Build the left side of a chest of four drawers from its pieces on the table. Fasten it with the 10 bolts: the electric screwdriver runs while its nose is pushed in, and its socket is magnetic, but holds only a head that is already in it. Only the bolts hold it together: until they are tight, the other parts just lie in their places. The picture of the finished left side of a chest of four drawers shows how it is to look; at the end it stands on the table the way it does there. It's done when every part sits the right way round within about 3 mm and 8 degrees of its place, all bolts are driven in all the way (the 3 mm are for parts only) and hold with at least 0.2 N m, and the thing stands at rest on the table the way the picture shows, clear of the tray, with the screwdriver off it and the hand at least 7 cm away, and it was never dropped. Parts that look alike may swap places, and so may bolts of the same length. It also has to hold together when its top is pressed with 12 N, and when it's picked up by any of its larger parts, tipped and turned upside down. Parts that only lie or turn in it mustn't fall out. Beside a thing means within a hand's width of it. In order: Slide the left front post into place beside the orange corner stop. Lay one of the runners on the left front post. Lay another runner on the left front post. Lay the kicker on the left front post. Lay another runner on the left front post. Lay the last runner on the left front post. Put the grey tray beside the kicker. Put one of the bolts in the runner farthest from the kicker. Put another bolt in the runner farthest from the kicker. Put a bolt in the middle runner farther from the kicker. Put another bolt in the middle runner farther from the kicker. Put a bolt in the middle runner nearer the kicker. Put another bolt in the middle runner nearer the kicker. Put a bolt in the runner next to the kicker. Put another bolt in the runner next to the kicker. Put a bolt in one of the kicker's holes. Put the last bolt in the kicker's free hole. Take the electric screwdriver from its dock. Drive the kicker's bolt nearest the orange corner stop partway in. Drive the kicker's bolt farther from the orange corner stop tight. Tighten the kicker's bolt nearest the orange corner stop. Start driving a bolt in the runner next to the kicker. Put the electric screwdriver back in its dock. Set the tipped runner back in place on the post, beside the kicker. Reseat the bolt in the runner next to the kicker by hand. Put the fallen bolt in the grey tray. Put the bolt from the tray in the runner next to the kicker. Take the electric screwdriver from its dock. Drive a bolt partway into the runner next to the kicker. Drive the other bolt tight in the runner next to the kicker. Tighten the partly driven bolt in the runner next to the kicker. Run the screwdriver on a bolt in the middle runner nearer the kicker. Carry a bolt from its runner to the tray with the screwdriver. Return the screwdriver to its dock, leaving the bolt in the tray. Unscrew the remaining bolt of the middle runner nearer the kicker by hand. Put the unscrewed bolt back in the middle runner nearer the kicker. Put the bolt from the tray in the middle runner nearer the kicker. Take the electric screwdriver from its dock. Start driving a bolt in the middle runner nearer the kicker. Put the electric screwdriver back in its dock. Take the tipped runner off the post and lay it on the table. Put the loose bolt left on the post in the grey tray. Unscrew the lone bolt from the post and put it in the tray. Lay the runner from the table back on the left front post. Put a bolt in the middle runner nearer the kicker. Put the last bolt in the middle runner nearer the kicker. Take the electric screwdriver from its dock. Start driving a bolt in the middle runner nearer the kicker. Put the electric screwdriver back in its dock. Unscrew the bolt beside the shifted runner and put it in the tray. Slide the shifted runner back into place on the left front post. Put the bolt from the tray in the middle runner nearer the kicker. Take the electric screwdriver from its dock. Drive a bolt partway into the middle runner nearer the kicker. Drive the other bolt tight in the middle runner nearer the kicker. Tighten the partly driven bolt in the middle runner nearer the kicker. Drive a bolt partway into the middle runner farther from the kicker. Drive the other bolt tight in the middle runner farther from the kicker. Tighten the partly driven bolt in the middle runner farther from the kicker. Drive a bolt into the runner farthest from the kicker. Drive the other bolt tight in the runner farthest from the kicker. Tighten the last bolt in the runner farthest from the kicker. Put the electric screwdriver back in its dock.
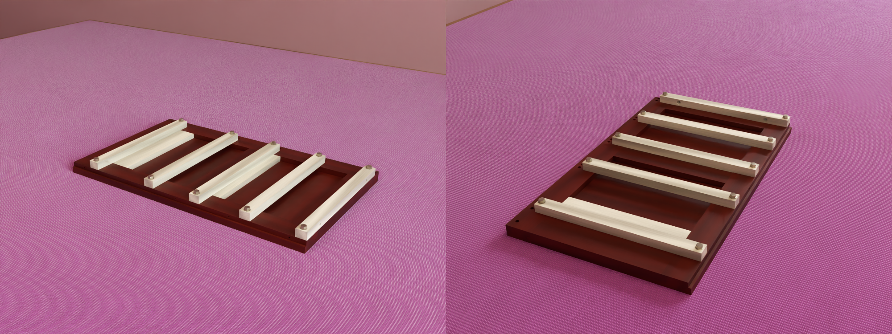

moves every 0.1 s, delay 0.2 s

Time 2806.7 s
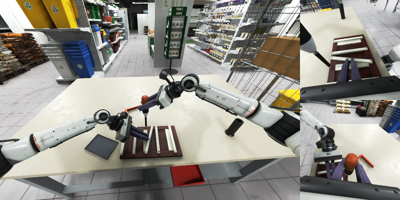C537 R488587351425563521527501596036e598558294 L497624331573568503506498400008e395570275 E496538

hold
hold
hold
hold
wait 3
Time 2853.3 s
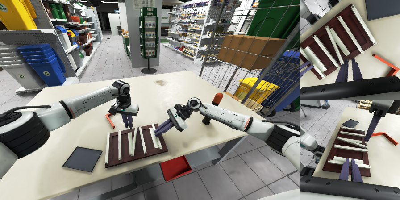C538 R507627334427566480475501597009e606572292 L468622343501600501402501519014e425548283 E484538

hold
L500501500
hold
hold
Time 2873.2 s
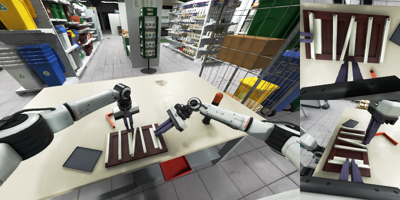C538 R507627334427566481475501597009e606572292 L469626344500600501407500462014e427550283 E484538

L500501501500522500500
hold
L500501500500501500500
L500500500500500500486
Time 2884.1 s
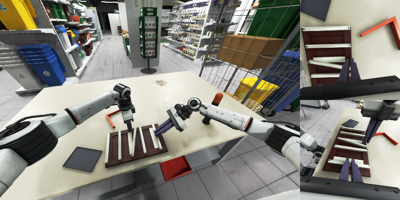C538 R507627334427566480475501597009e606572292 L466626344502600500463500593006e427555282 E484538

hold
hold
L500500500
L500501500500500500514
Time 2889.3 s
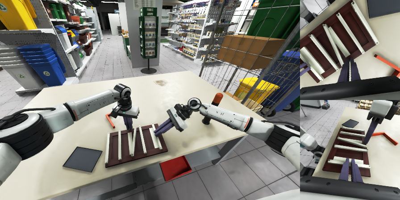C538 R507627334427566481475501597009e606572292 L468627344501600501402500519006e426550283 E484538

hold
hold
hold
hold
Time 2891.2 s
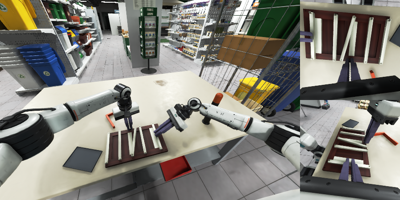C538 R507627334427566481475501597009e606572292 L469627344500600501417500445006e427550283 E484538

Re501498502 L500500501500450500500
L500500500501450500500
R501503500 L500500500501450500500
L500500501500450500500
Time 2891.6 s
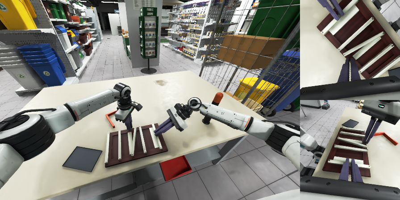C538 R507626334427566480475501597009e606571293 L469626346499600500478499403006e427551283 E484538

L500500501500450500500
L500500500500450500500
L500500500500450500500
L499500500500450500500
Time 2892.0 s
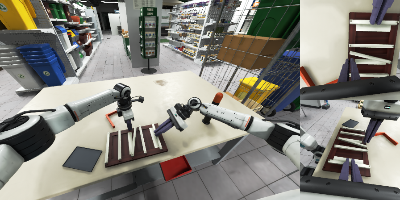C538 R507626334427566480475501597009e606571293 L469626347499600499550500414006e427552283 E484538

L500500500500450500500
L500500500500450500500
L500500500500450500500
L500500500500450500500
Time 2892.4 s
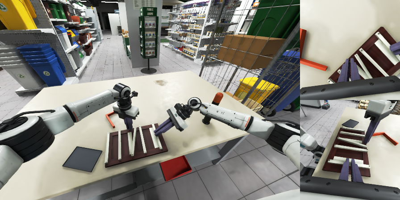C538 R507626334427566480475501597009e606571293 L467626347500600499596499472006e426552283 E484538

L500501500499450500500
L500501500499450500500
L500500500500451501500
L500500500500451500500
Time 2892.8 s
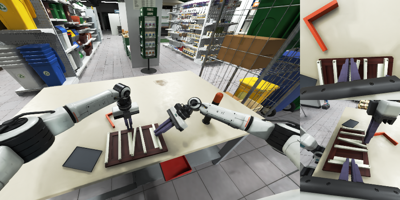C538 R507626334427566480475501597009e606571293 L466626346501600499589499545006e426553283 E484538

L500500500500450500500
L500500500500450500500
L500500500500450500500
L500500500500450500500
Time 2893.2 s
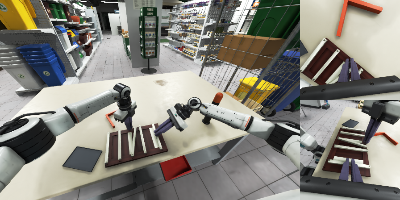C538 R507626334427566480475501597009e606571293 L466626345501600500534500594006e426553283 E484538

L500500500499461500500
L500499500499481500500
hold
hold
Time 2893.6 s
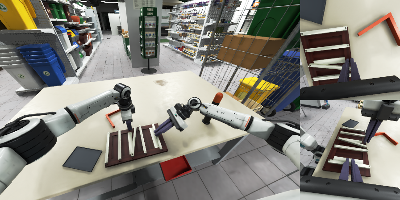C538 R507626334427566480475501597009e606571293 L466626344501600500466500594006e427554283 E484538

hold
hold
hold
hold
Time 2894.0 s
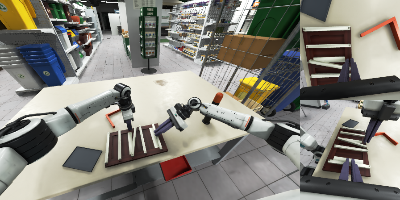C538 R507626334427566480475501597009e606571293 L466626344501600500463500593006e427554283 E484538

hold
hold
hold
hold
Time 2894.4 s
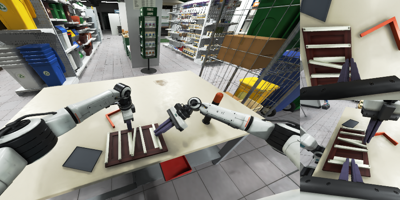C538 R507626334427566480475501597009e606571293 L466626344501600500463501593006e427554283 E484538

hold
hold
hold
hold
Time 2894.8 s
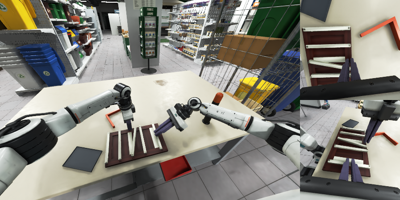C538 R507626334427566480475501597009e606571293 L466626344501600500463501593006e427554283 E484538

hold
hold
hold
hold
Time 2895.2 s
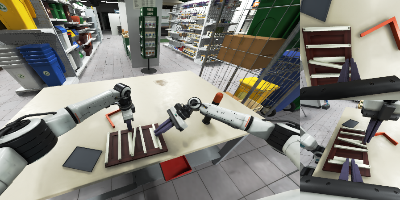C538 R507626334427566480475501597009e606571293 L466626344501600500463501593006e427554283 E484538

hold
hold
hold
hold
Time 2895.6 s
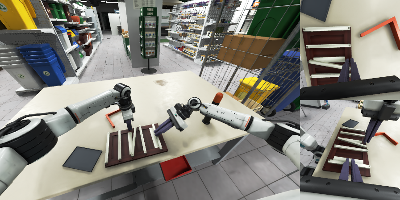C538 R507626334427566480475501597009e606571293 L466626344501600500463501593006e427554283 E484538

hold
hold
hold
hold
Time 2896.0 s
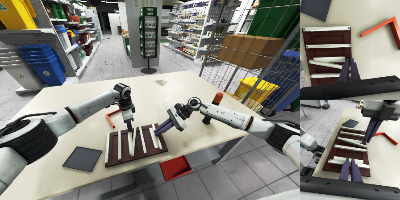C538 R507626334427566480475501597009e606571293 L466626344501600500463501593006e427554283 E484538

hold
hold
hold
hold
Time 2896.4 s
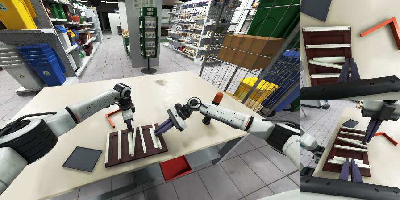C538 R507626334427566480475501597009e606571293 L466626344501600500463501593006e427554283 E484538

hold
hold
hold
hold
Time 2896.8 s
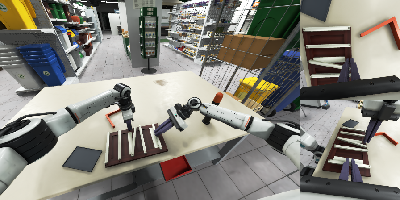C538 R507626334427566480475501597009e606571293 L466626344501600500463501593006e427554283 E484538

hold
hold
hold
hold
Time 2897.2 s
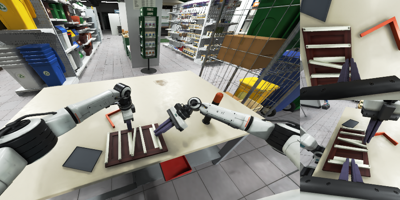C538 R507626334427566480475501597009e606571293 L466626344501600500463501593006e427554283 E484538

hold
hold
hold
hold
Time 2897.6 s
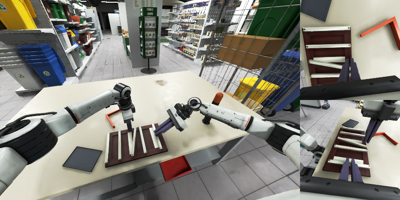C538 R507626334427566480475501597009e606571293 L466626344501600500463501593006e427554283 E484538

hold
hold
hold
hold
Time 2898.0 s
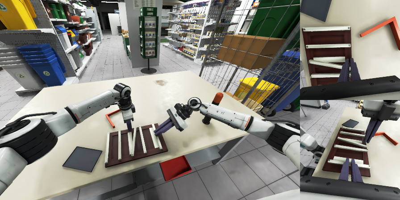C538 R507626334427566480475501597009e606571293 L466626344501600500463501593006e427554283 E484538

hold
hold
hold
hold
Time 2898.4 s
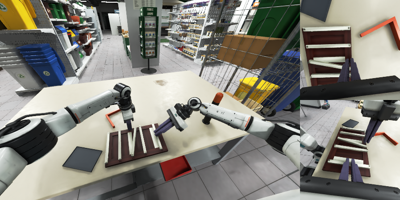C538 R507626334427566480475501597009e606571293 L466626344501600500463501593006e427554283 E484538

hold
L500500500500500500514
L500501500500500500508
hold
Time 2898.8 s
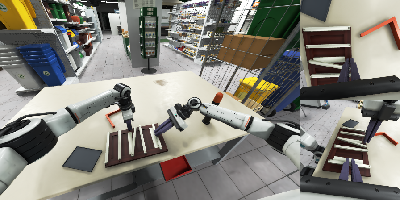C538 R507626334427566480475501597009e606571293 L466626344501600500463501593006e427554283 E484538

hold
hold
hold
hold
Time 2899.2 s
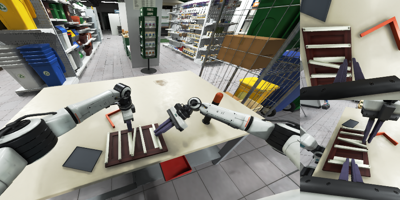C538 R507626334427566480475501597009e606571293 L466626344501600500463500593020e427554283 E484538

L500500500500513500500
L500500500500533500500
L500500501500546500500
L500500501500550500500
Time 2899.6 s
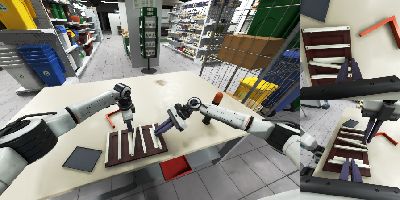C538 R507626334427566480475501597009e606571293 L466626344501600500470500595014e427554283 E484538

L500500501500550500500
L500500500500550500500
L500500500500550500500
L500500500500550500500
